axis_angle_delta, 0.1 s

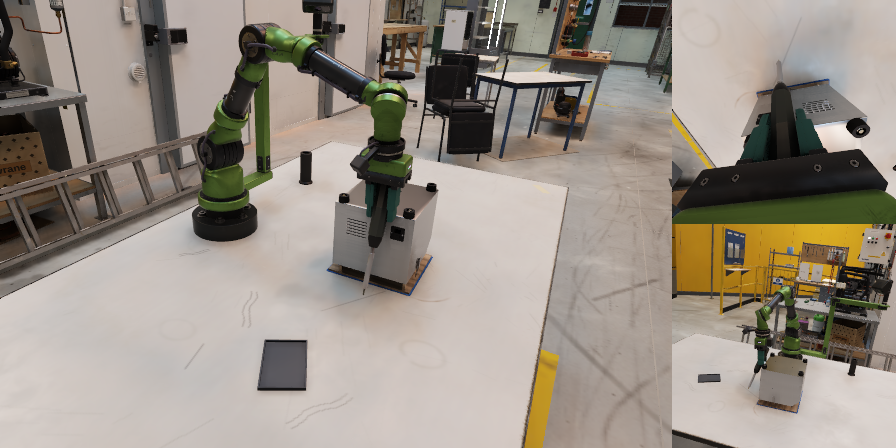R 462 -55 187, -1 8 -100, -100 -3 0, 33. Camera 752 -830 563, -40 80 -45, 88 47 5

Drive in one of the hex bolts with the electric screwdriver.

position: 0.1 0.3 0.1; rotation: 0.97 -0.18 -0.19 0.5; gripper: 0.0
